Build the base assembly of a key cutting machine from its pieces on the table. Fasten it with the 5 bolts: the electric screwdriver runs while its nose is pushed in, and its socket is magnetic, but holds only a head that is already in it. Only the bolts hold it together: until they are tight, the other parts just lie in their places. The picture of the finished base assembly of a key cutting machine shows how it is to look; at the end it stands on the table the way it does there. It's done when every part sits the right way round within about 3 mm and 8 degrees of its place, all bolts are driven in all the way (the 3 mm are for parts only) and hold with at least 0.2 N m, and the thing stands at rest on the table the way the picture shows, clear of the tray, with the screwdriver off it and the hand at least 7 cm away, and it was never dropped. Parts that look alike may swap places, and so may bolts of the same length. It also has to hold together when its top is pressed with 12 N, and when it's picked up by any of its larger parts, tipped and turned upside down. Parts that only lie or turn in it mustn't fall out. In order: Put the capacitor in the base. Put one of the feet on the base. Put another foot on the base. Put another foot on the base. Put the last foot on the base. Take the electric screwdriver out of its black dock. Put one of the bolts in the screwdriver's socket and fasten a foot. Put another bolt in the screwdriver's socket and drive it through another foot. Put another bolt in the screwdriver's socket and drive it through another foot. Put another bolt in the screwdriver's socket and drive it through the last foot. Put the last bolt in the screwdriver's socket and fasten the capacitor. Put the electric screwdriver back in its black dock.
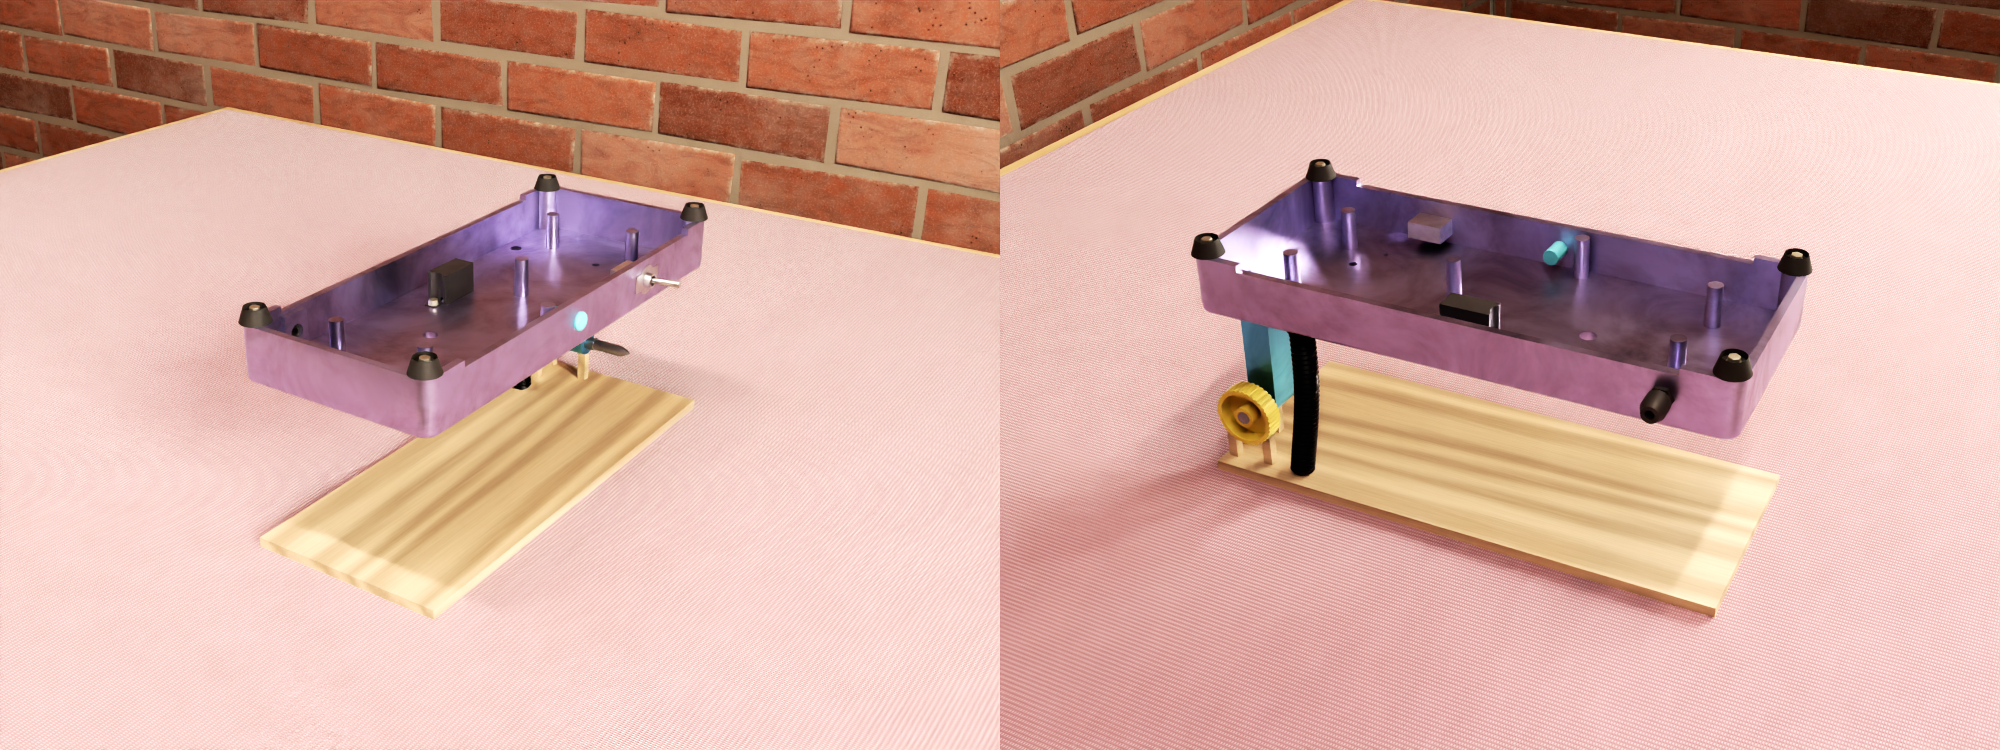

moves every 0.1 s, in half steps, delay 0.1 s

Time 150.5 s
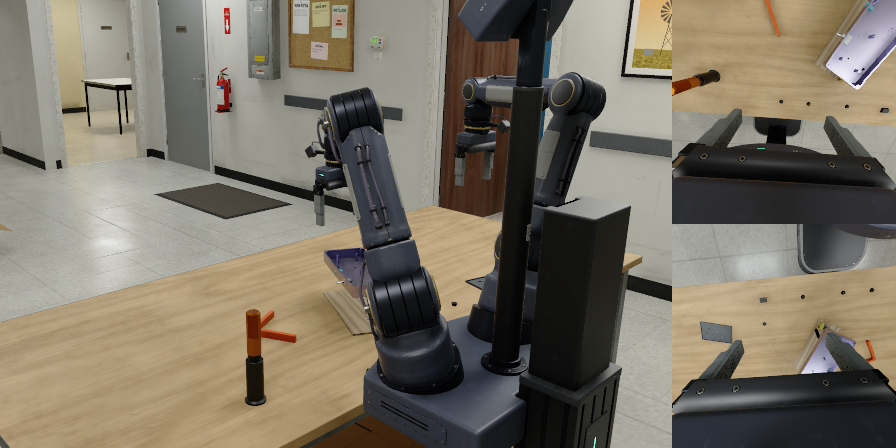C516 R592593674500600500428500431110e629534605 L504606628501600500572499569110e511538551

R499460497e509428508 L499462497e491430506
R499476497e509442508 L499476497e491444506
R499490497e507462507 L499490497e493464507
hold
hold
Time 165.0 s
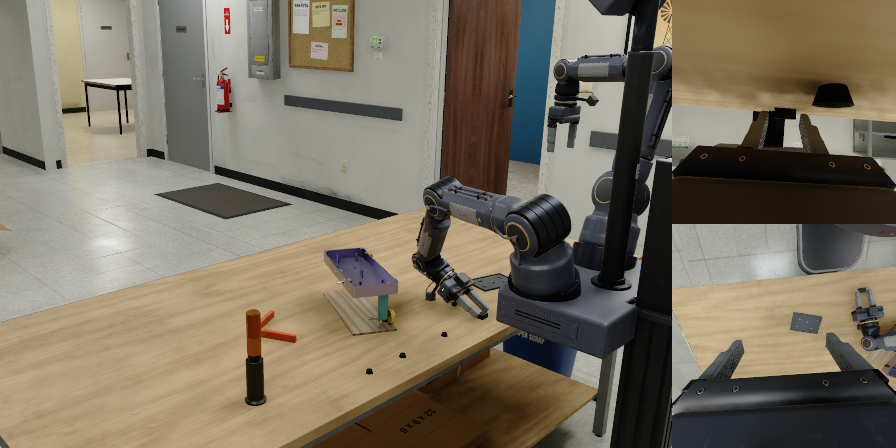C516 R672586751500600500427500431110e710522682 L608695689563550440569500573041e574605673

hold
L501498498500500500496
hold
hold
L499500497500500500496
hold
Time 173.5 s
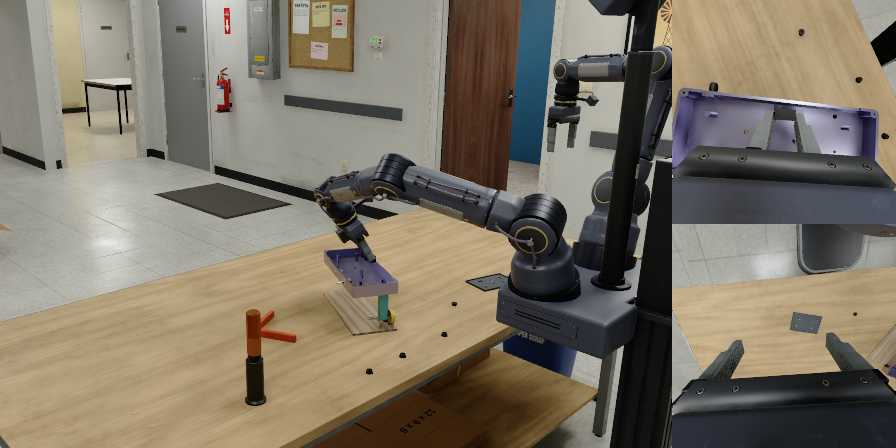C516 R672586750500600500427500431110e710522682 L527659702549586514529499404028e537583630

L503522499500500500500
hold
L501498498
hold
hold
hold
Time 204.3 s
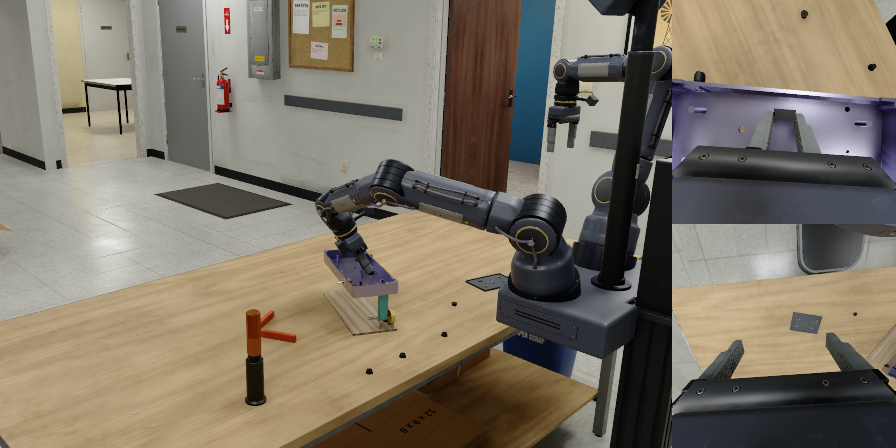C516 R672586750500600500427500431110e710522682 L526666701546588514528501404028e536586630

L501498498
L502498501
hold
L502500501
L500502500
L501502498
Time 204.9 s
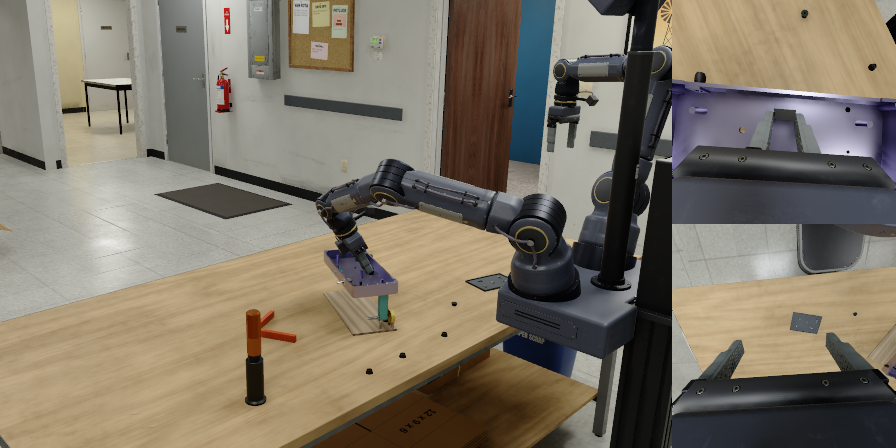C516 R672586750500600500427500431110e710522682 L526666701546588514528500404028e536586630

L501502498
hold
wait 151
L502500497500500500515
L502500497500500500509
hold
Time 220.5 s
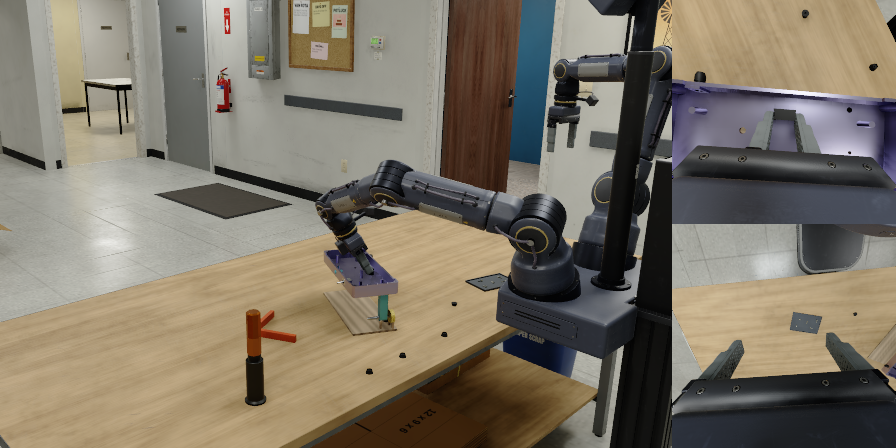C516 R672586750500600500427500431110e710522682 L526667701546588514528501404028e536586630

hold
R500502496 L501496498500500500496
R486514484500496500500 L500486500
R471528471500492500500 L500472500
R458542458500490500500 L501462498
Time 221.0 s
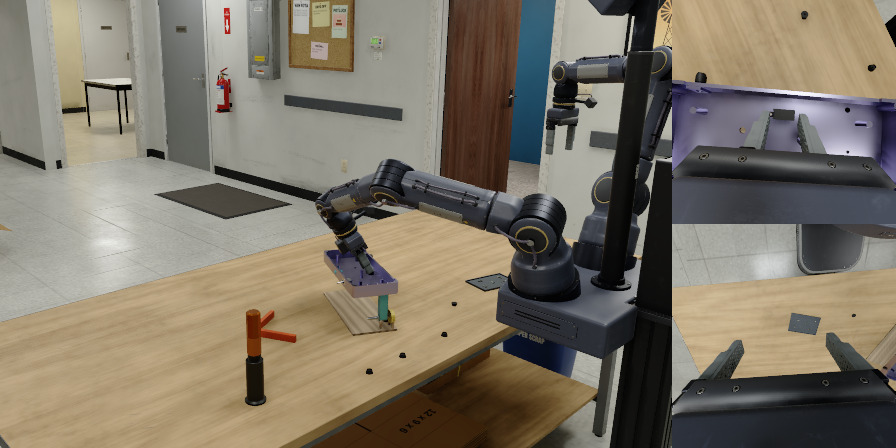C516 R670589748500600500429500430110e711522682 L526665701546588514528500404039e536586630

R449552450500488500500 L501458494499498502497
R443558444502486501500 L501462475493486500500
R444558442502486501500 L501468456484472499500
R445558440499486502500 L500474439477460500500
R444558442499484502494 L500476427474454500500
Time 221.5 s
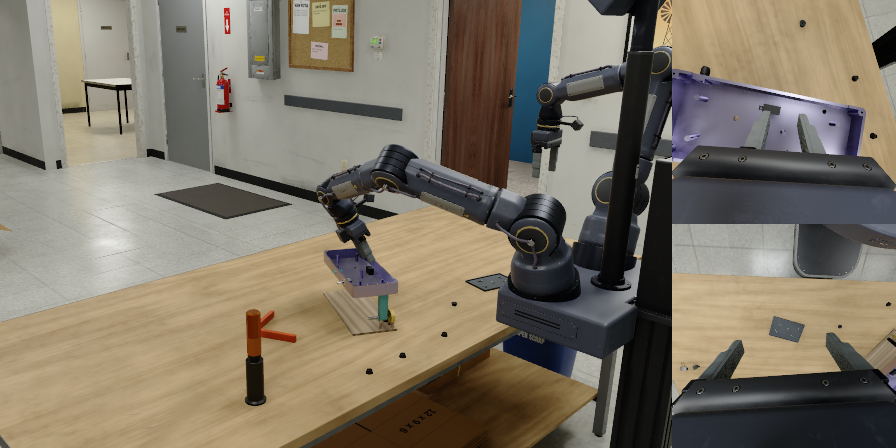C516 R655604734500600500438500422110e711522683 L526656695544589513542492410036e537576625

R445556445500486500500 L499480425474452500500
R443558444500486500485 L501482423474450500500
R443560444499486502500 L501486423474450500500
R445556445499486502487 L499488425476452501503
R443558444499486502500 L499490422476452501500e518460459
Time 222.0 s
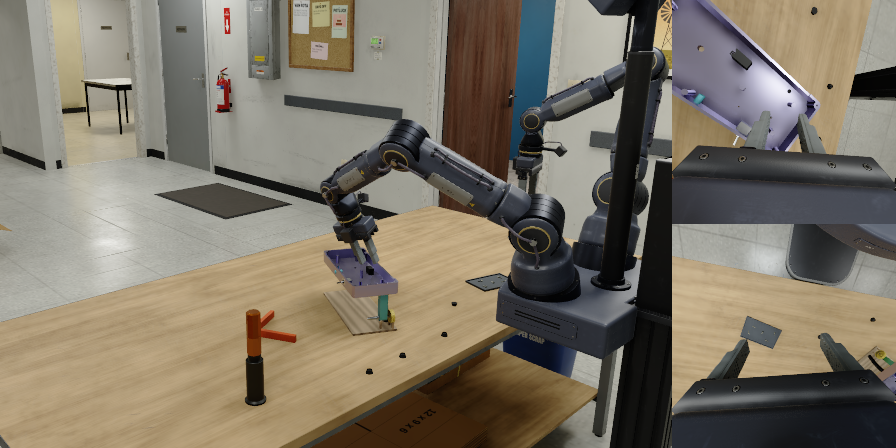C516 R639620719500600500449500414088e703522692 L525651674538592510578474443036e541561612

R445558445501488503487 L501492423476454501497
R446558443502488501500 L501496423477454502500
R445556445500486500487 L501498423479454504500
R445554445499486502500 L501500423479452504496
R445554445499486502488 L501504426479452504500
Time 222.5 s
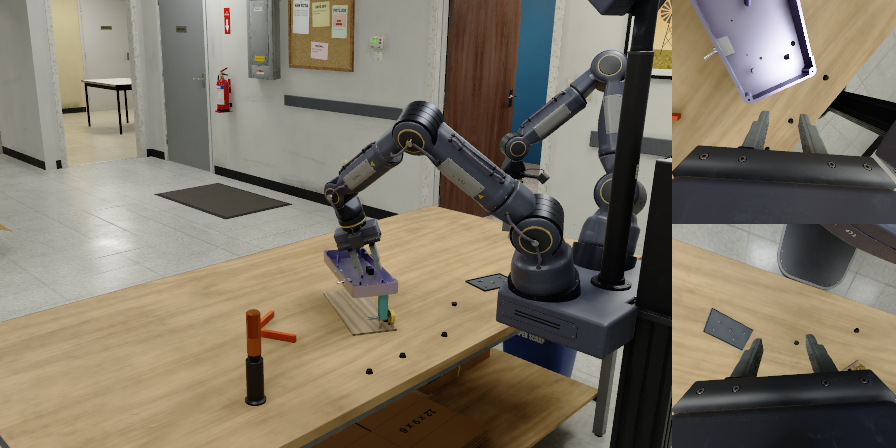C516 R624636704501600500460500408057e684525705 L525651653532594506594468489033e547550602

R445558445499488502500 L499514425479450504500
R444558447499488502492 L498524426481450505497
R442560445502486501500 L499532429480448506500
R445560445502486501495 L500536434481448507500
R445558445499486502500 L502544440482450506500
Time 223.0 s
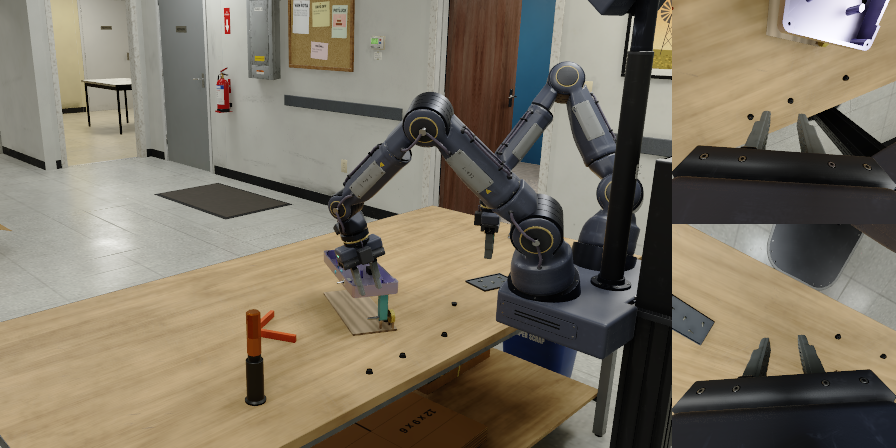C516 R608653688501600500472500404031e657533708 L524657633526596502588475540031e551544597

R445554445499486502500 L504550444484452507500
R445556445499486502500 L503556445484452507500
R447556444499486502500e421552472 L499556448484454507500
R446556446502486501500 L500556451486454508500
R443558444502486501503 L502556452488454509500
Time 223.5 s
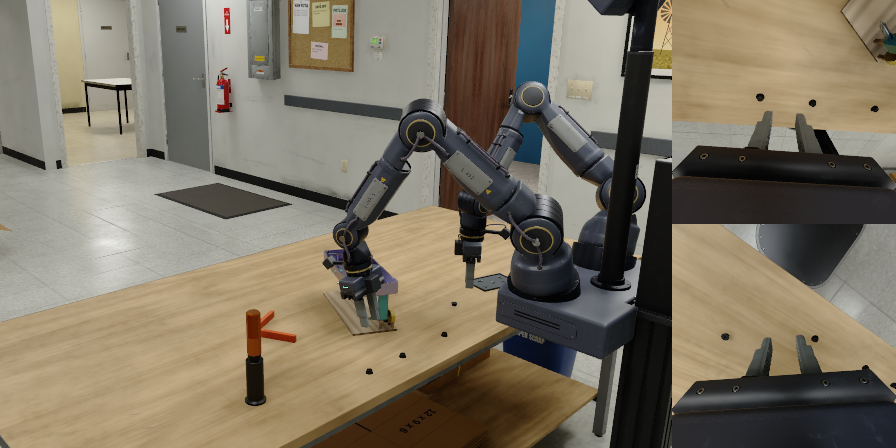C516 R592669673501600499485499401031e632546702 L524672618521598498561489578030e548547598

R444556447499486502500 L502554454489458507500
R447558449499486502500 L501554461489462507500
R458560458499488502500 L501550472492474505500
R469558469499492502496e461560479 L502544485496486502500
R486548484 L503534495
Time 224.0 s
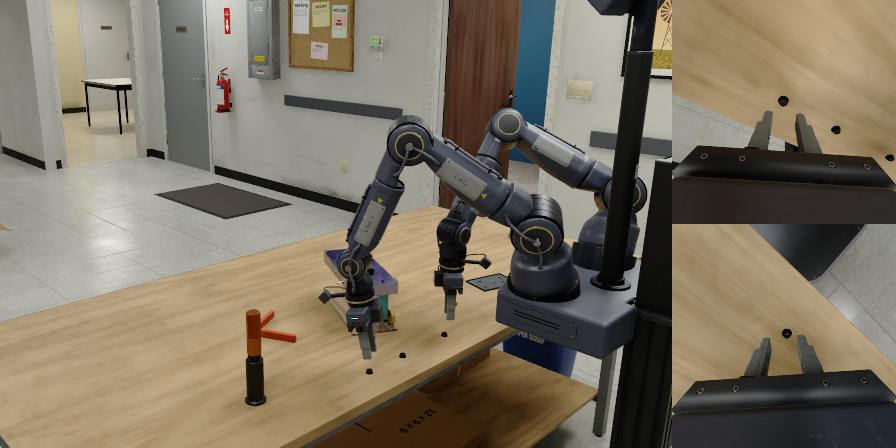C516 R579684661501600500496500400034e615563691 L523686608517598495533499594030e542556601

R497536493 L503524502
R501520498 L503512502
L503502499
hold
hold
hold
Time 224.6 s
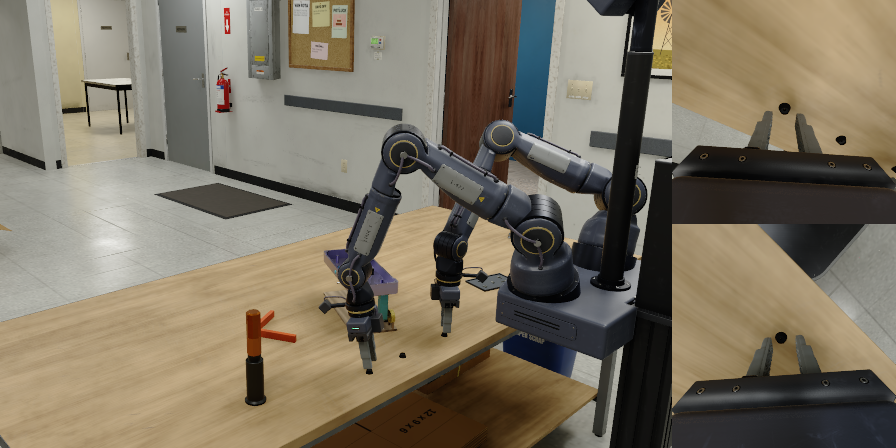C516 R577692659500600499498499400030e611570689 L524692608517598495531499595030e540560602

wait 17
L503502499
L504508500
L504512500
L504514500
L506512499
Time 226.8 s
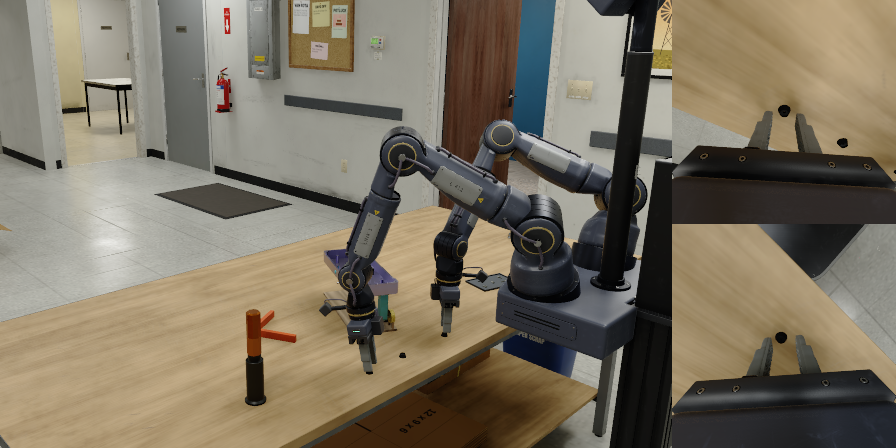C516 R577692659500600499498499400030e611570689 L524694608517598495531499595030e539562603

L503510499
L501506498
L503502499
hold
hold
L502498501499500502497
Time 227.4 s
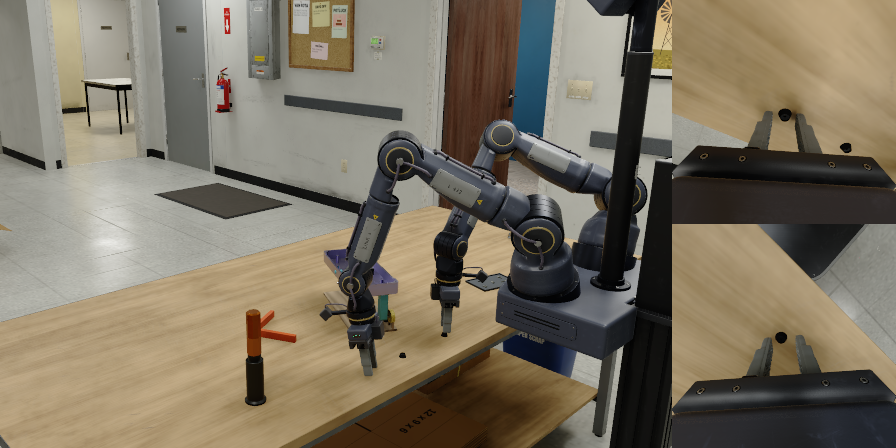C516 R577692659500600499498499400030e611570689 L524696608517598495531499595030e538564603

hold
hold
hold
hold
L503498499500500500497
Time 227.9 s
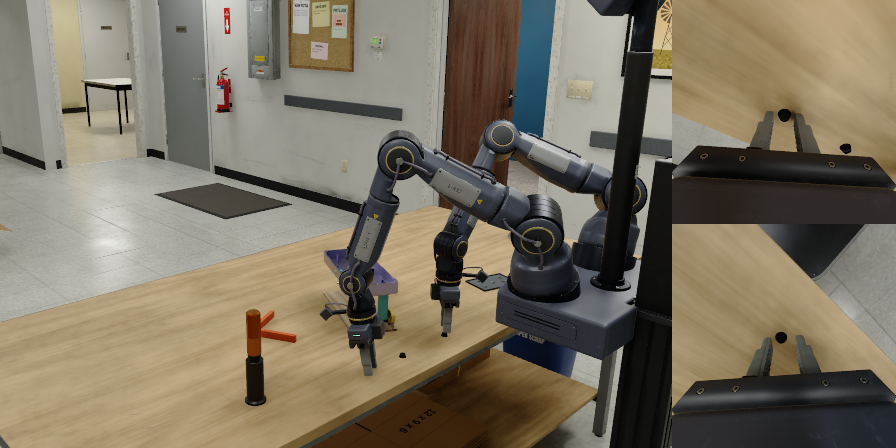C516 R577692659500600499498499400030e611570689 L524696608516599495531500595027e538564604

hold
L503498499502500501497
hold
L502498501500500500497
L502498501
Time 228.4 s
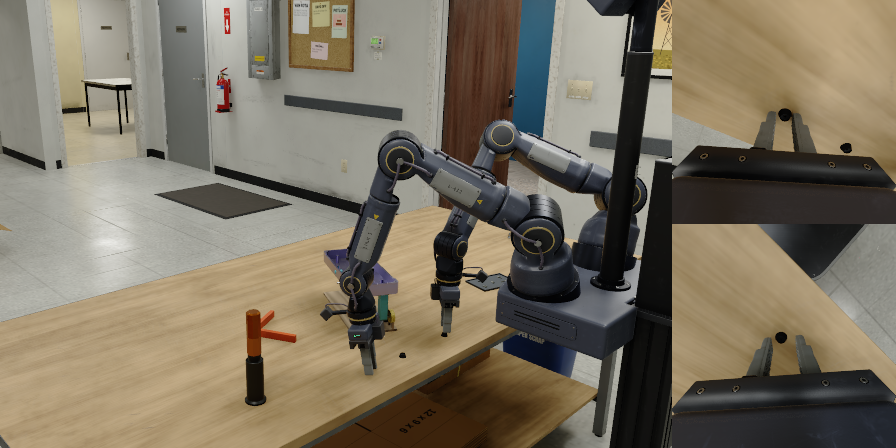C516 R577692659500600499498499400030e611570689 L524697608516599495531499595021e538564603

L503498499500500500497
L503498499
L502498501500500500497
hold
hold
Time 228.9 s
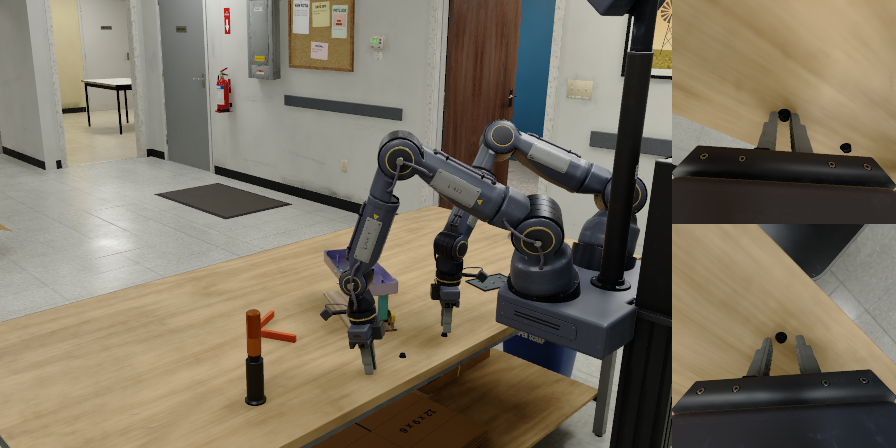C516 R577692659500600499498499400030e611570689 L524696608516599495531499595015e538564603

L503498499
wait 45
L503490499
L502472501
L501456514
L498446534500504500500
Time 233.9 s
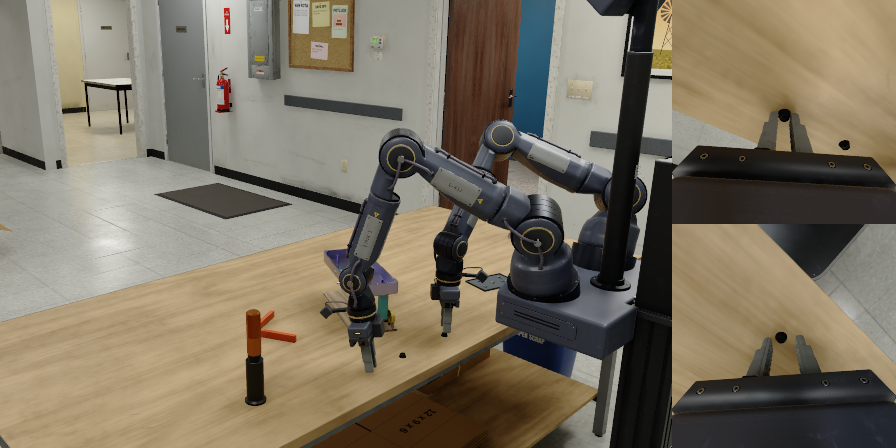C516 R577692659500600499498499400030e611570689 L524694608517599495531499595015e539562603

L495442553500506500500
L492444566500506500500
L491444572500506500500
L488444573500508500500
L488444573500508500500
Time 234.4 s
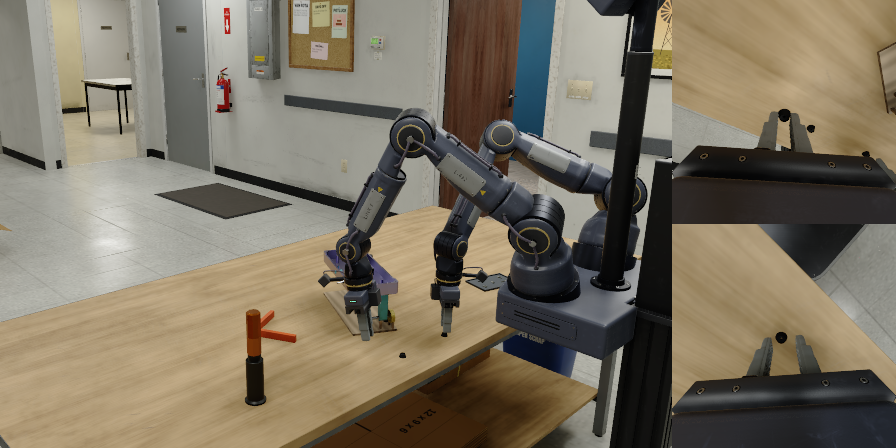C516 R577692659500600499498499400030e611570689 L522679622516599494536499593015e546552609

L491444572500506500500
L493444573500506500500
L491446572500508500500
L491446572500508500500
L491446572500508500500
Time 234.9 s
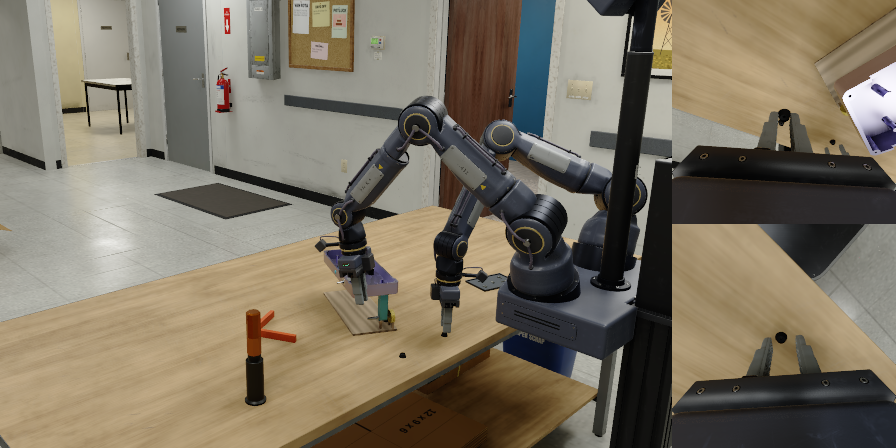C516 R577692659500600499498499400030e611570689 L519664642516598493542499591015e551547616

L490454569500506500500
L492472563500506500500
L496496545
L501516522
L501520506
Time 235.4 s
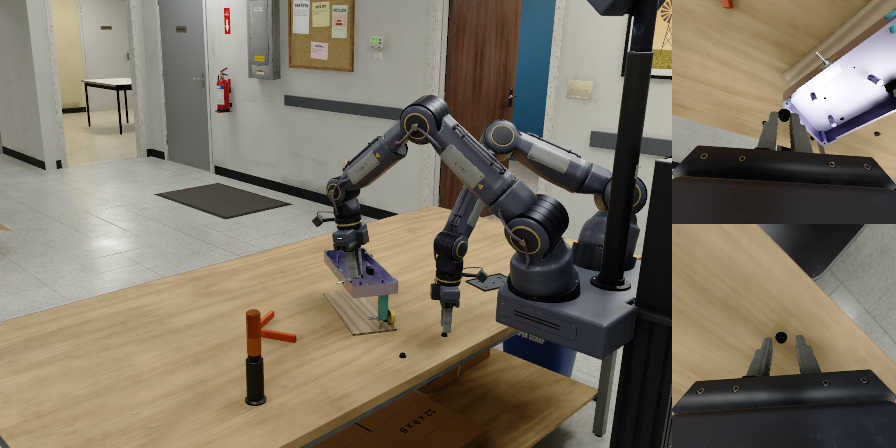C516 R577692659500600499498499400030e611570689 L516655659516598492548499588015e553548623

L503510499
hold
L503498499
hold
hold
hold
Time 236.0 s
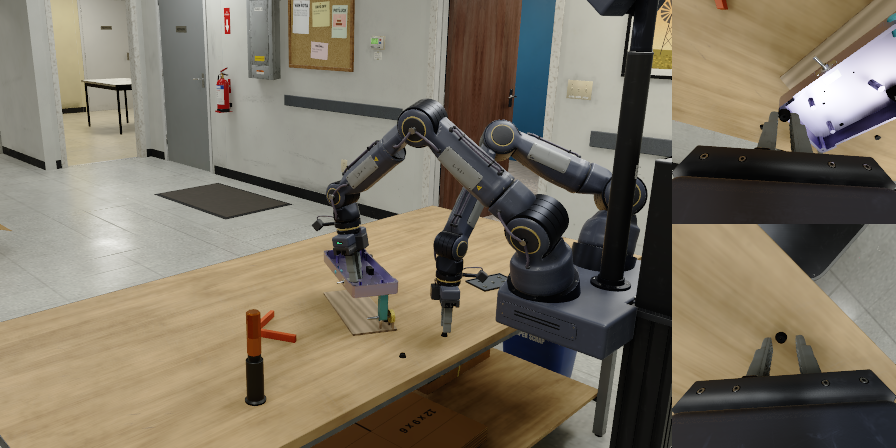C516 R577692659500600499498499400030e611570689 L516658660516598492547499588015e552550625

hold
hold
hold
hold
hold
hold
hold
hold
hold
hold
hold
hold
L503498499
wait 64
L503500499
L501506498
L502508497
L504508498
L503506499
L503504499
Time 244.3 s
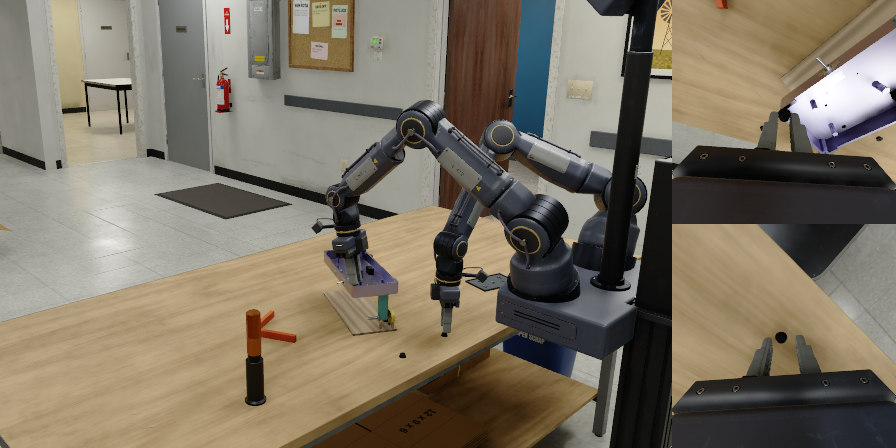C516 R577692659500600499498499400030e611570689 L516660660516598492547499588015e551550625

L503502499
hold
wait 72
L504500500500502500512
hold
hold
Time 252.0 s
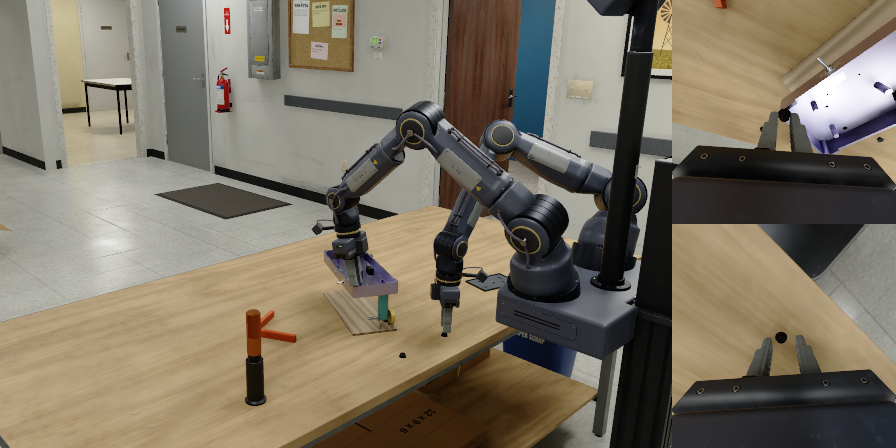C516 R577692659500600499498499400030e611570689 L516661660516598492548499588015e551551625

hold
L502498501
R502504501 L502494501
R501510503 L503488499
R501514506 L503480499
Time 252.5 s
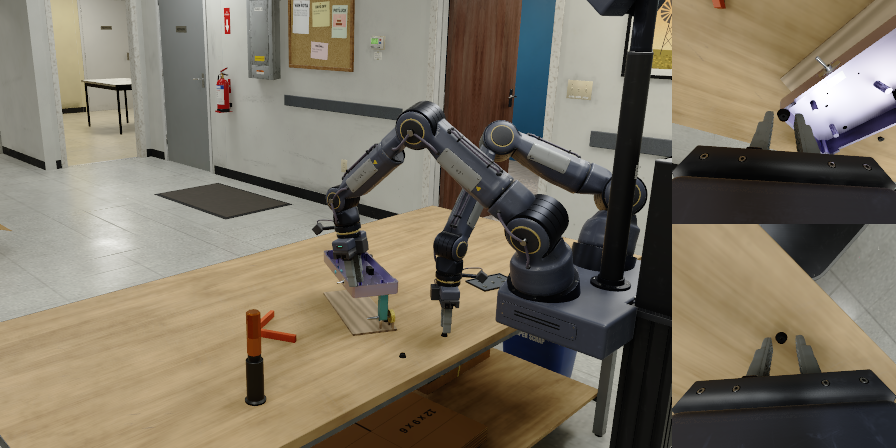C516 R577693659500600499498499400030e611570689 L516661660516598492548499588027e551551625

R502514504 L503476499
R502514501 L502478501
R502512501 L503482499
R502506501 L503490499
R502502501
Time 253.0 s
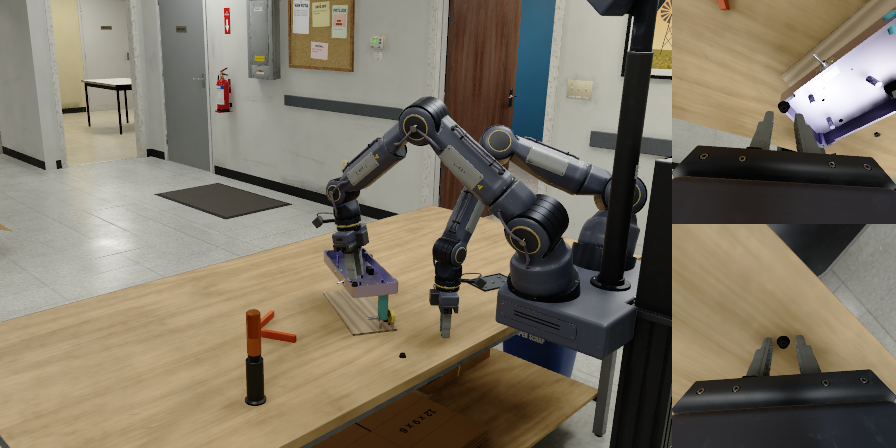C516 R576697660500600499498499400030e609573689 L516656660516598492548499588027e553548624

R502500501500498500497 L502498501
hold
hold
hold
R503498499502500501497
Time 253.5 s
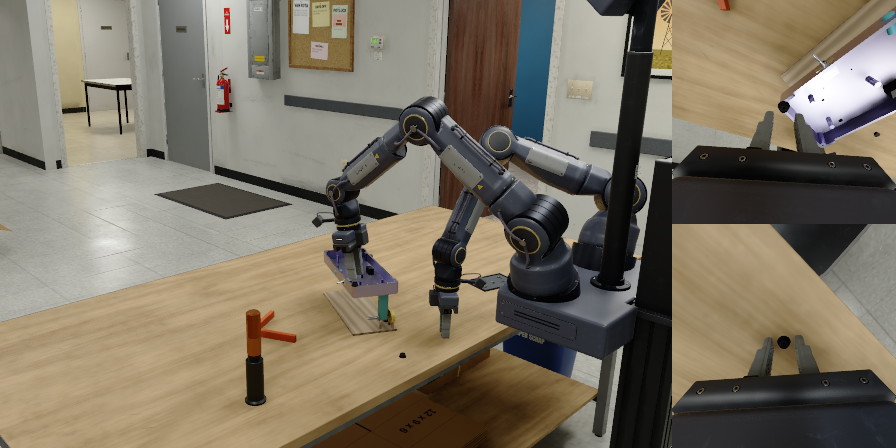C516 R576697660500600499499499400027e609574689 L516656660516598492548499588027e553548624

hold
R503498499500500500497
hold
R503500499500500500497
hold
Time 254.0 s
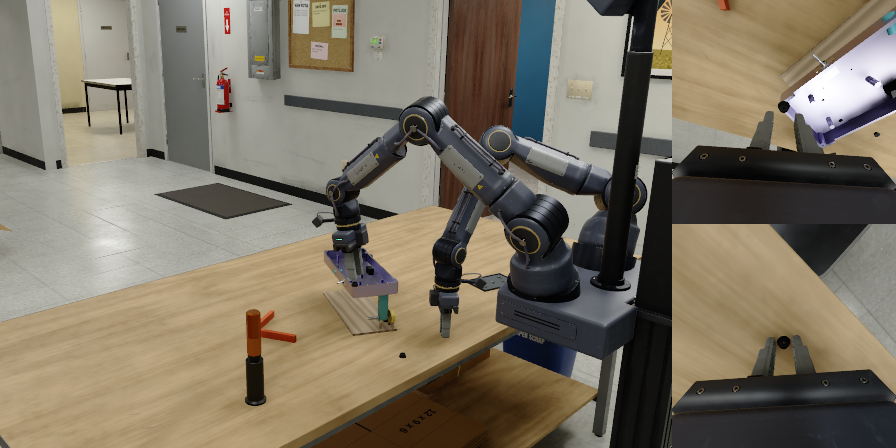C516 R576697660500600500499500400019e609573688 L516656660516598492548499588027e553548624

R502498501500500500497
R502498501
R503498499500500500497
hold
hold
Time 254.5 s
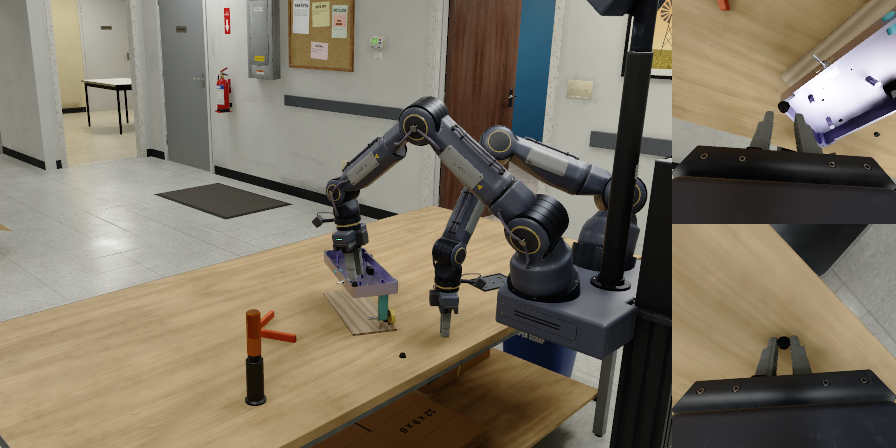C516 R576697660500600500499500400016e609573688 L516656660516598492548499588027e553548624

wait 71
R502486501 L499496497
R500468500 L497492493500500500503
R496446502499502502500 L494490491
R492430502499506502500 L490488489500500500507
R488420504500508500500e525460520 L488488488
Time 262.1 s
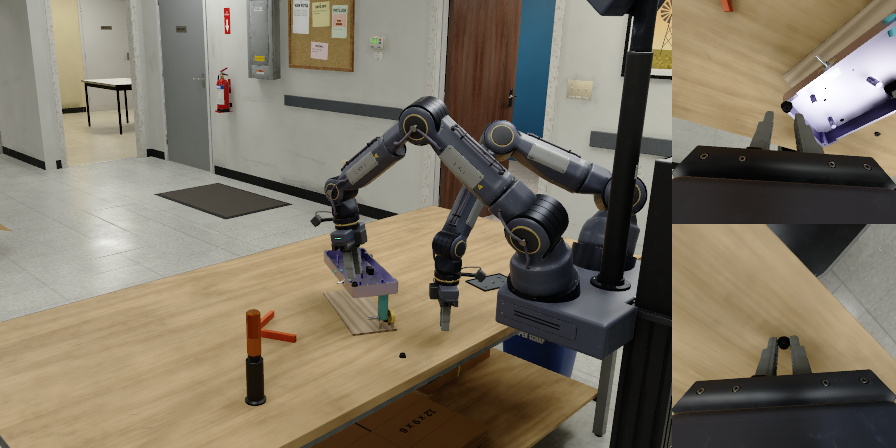C516 R576690660500600500498500400016e611569690 L515655659516598492548499588027e553548623

R483412504501508498500 L485486486500498500504
R481412505500508500500 L485486486
R480412506500508500500 L488486485
R480410506500508500500 L488488488
R475414506500508500500 L491490492
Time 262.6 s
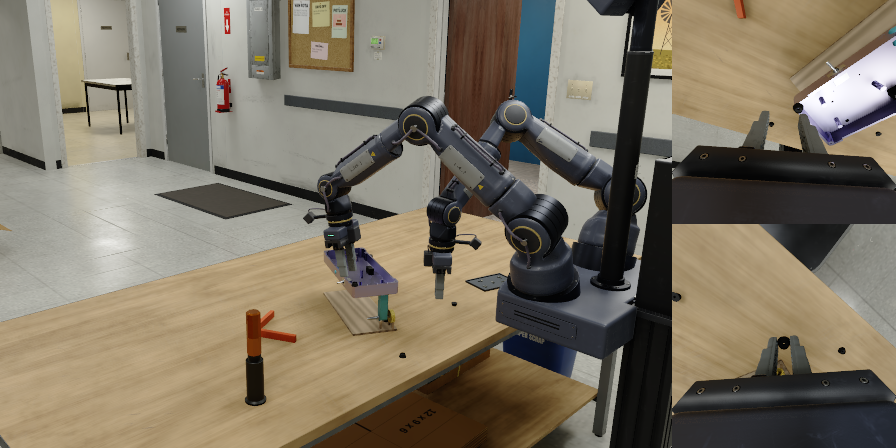C516 R571668661500600500491500400016e619557693 L510652655516598492548499588038e552548621

R460430508500508500500 L494492494
R441452513500510500500 L498494496499502502505
R426476518500512500500 L498496496
R421494522500512500500 L498494496
R429510520500510500500 L495492492
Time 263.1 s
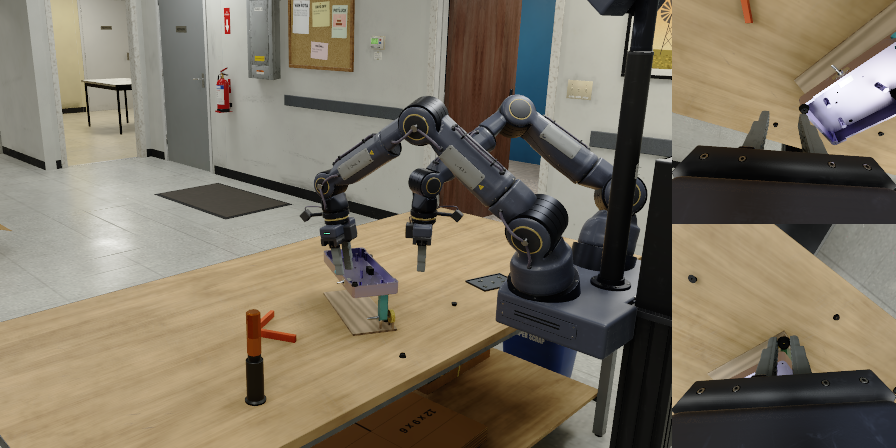C516 R557652664500600500482499402016e620556692 L508650654516598492548500588038e552548620

R441524515500508500500 L494490491502500501497
R467530508e474546496 L495492492
R489530503501502503500 L496492495
R502518501
R503506499
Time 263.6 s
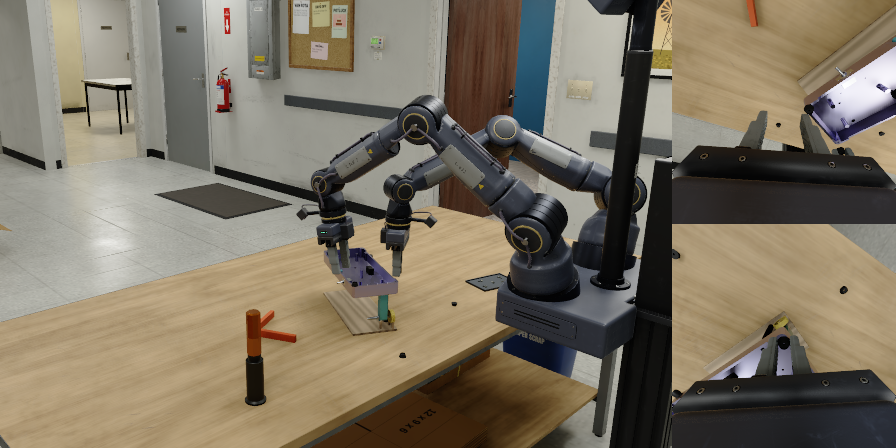C516 R543658667500600499476499403016e612568690 L506649652515599493548499588041e551547619

R503500499
hold
L503498499
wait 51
R502500501
R501506503
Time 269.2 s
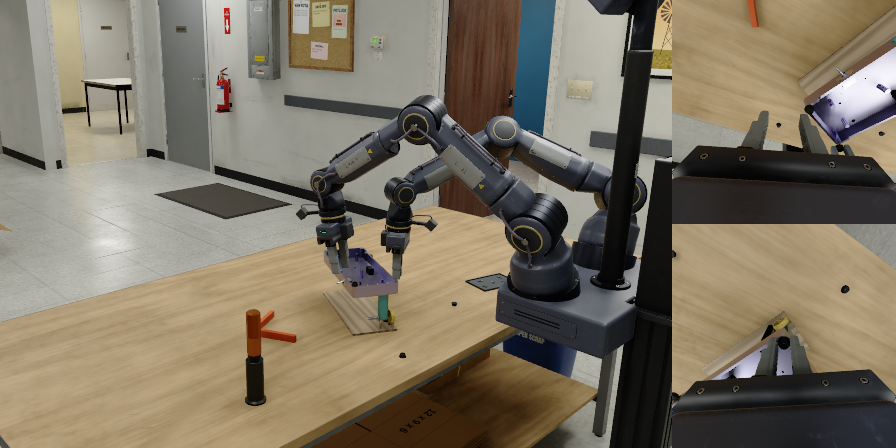C516 R544659667500600499476499403016e612568690 L506649652515599493548499588040e551547618

R500510504
R502508504
R503504502
R503504499
R503504499
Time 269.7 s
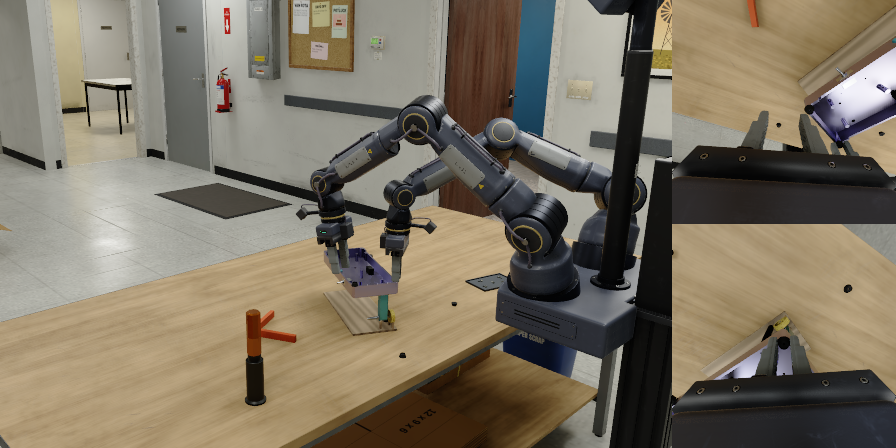C516 R543661668500600499476499403016e611569690 L506649652515599493548499588040e551547618

hold
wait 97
R502498501500500500511
hold
hold
hold
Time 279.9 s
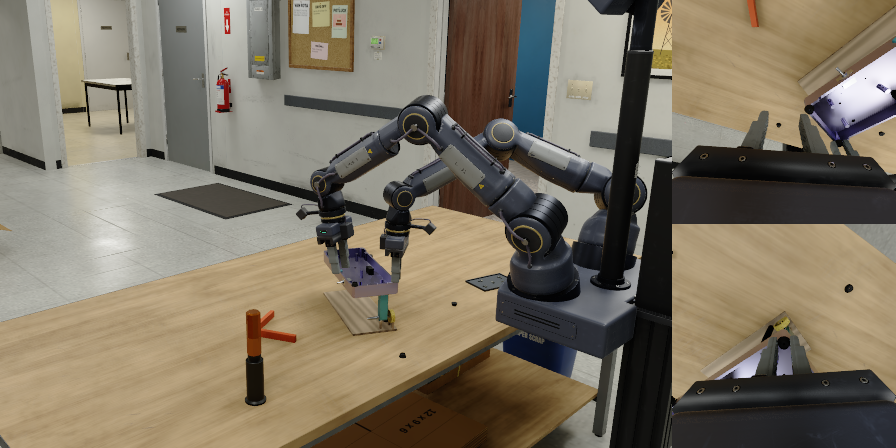C516 R543662668500600499476499403016e611570690 L506649652515599493548499588040e551547618

hold
R504498500
R504496500 L504498498
R504480500 L510504495498500499500
R511462505497504501500 L520512491498502499500
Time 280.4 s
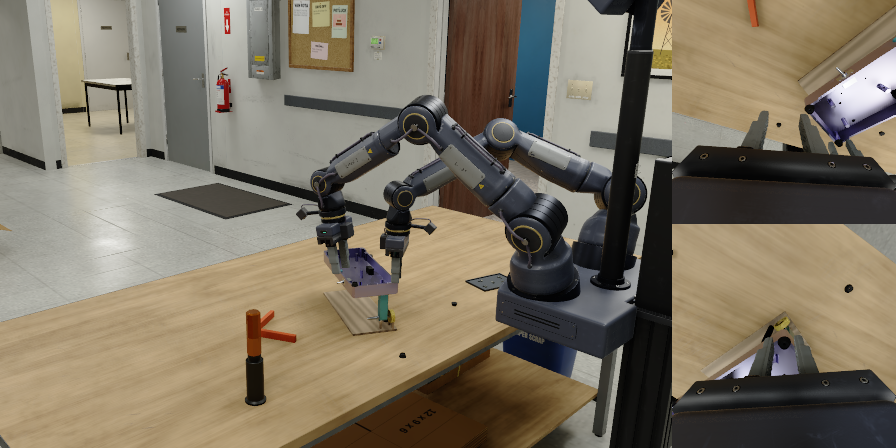C516 R543661668500600499476499403027e611569690 L506649651515599492548499588040e551547618

R530456521489518498500 L530520486498506499500
R550460540480534497500 L538526481498508496503
R563464550476540497500 L541534479496508495500
R570470555474544493505 L546538474496508495497e496506495
R571478556473544490500 L549538474496508495500
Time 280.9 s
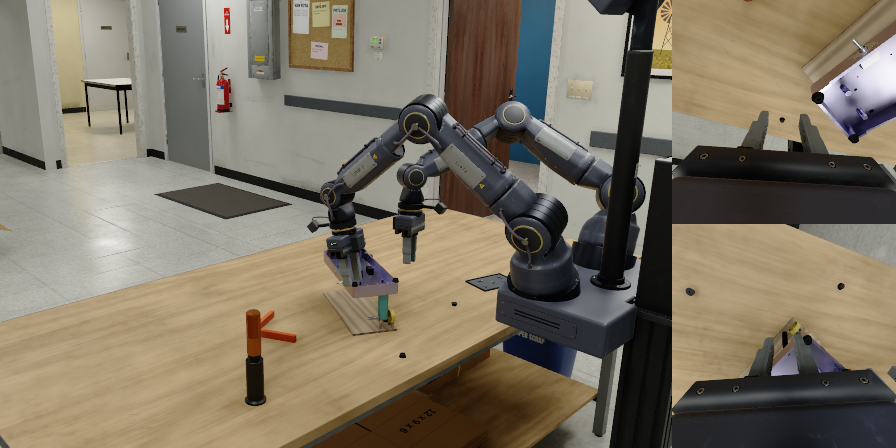C516 R552651676500599487456488411027e621560702 L514655647518598489553500585040e552546618

R572486558474542489503 L548538471498508496500
R569496556475540487500 L547536473498508496497
R570506555473542486500e559510569 L549538474496508495497
R566520553473540483500 L549538474495510497500
R563536550474538482500 L549538474497510498500
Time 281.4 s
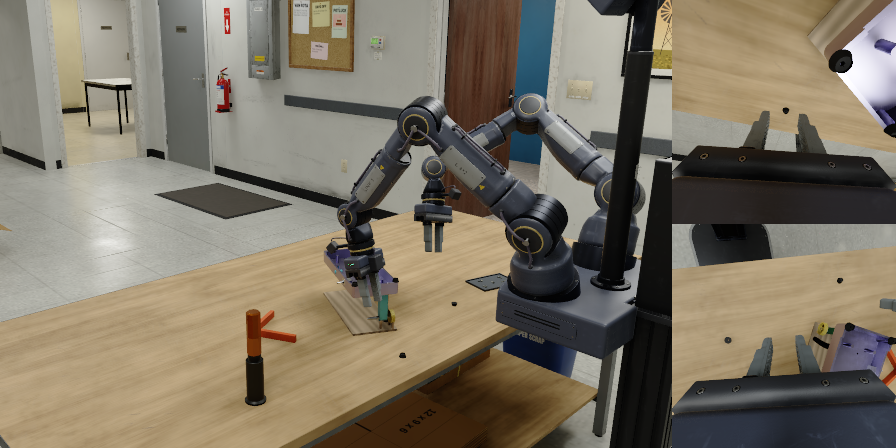C516 R573649693500592461420476445030e639556721 L528668639521596484560500580037e551548617

R555554541475536480500 L547538473498508496500
R546566533476534478500 L547540473497508493500
R539574529478532479500 L547540473497508493497
R537576528479530477500 L546538472496508495500
R537580528479530477500 L542538474498508496500
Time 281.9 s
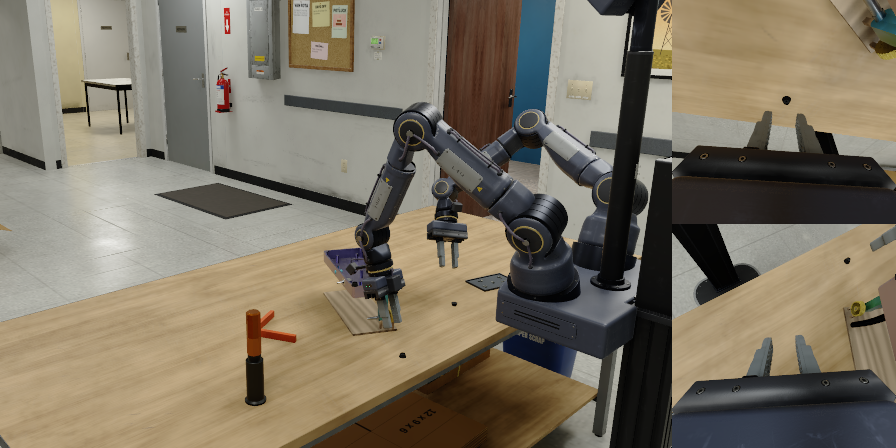C516 R585666703500580441403485479030e646568734 L540679632524595479566500575031e549551620

R533578527480528479500 L535538482499506497500
R527572521484520483500 L522538488
R519564512491512488500 L511536493498502499500
R510552504495506492500 L504528498
R504536500 L501520498
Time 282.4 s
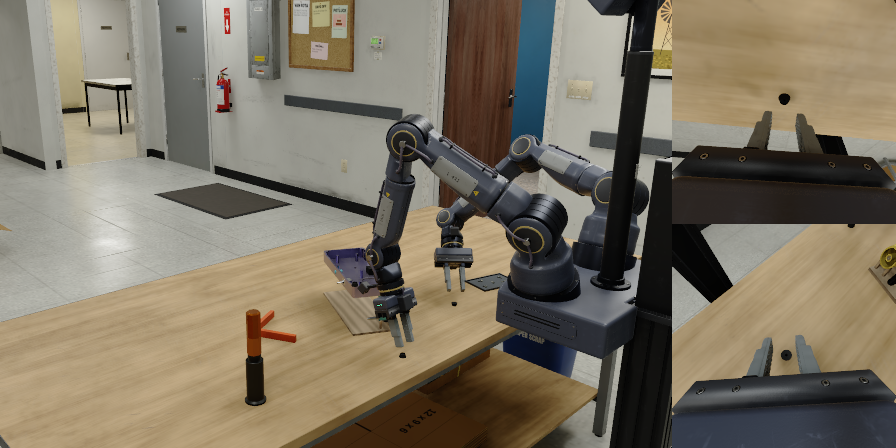C516 R592686709501571429400500499030e646588741 L546689628525594477569500572031e545558624

R503520499 L501510498
hold
hold
hold
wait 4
L503500499
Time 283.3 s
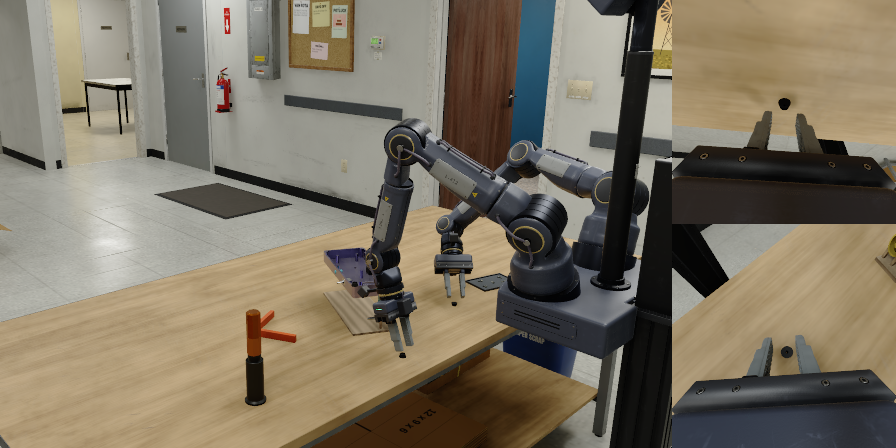C516 R592690709501571429400500499030e645592741 L546691628525594477569500572031e544560625

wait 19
L501506498
L501516498
L502520497
L501516498
L500510500
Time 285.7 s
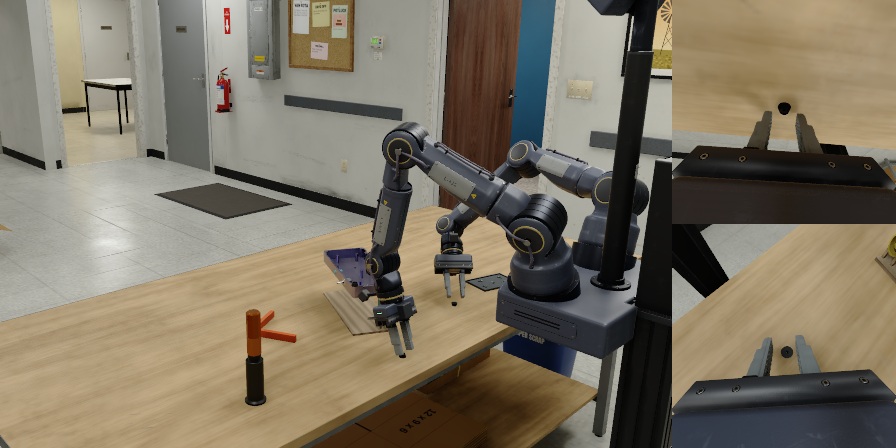C516 R592690709501571429400500499030e645592741 L546695628525594476569500572031e543563626

hold
hold
L501498498500500500497
hold
hold
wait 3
